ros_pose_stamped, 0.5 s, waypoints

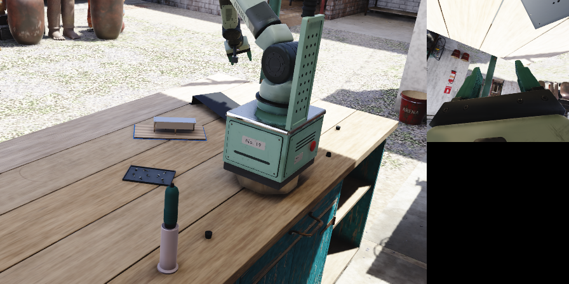R 435 -495 985, 16 -70 -69, 79 51 -33, 67. Camera -594 1245 1478, 50 -77 -40, -82 -57 8
pose: {position: {x: 0.4349, y: -0.4947, z: 0.9853}, orientation: {x: 0.387, y: 0.835, z: -0.311, w: 0.239}}
gripper: {position: 0.0673}

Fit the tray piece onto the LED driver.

pose: {position: {x: 0.4350, y: -0.5116, z: 0.9747}, orientation: {x: 0.397, y: 0.833, z: -0.051, w: 0.383}}
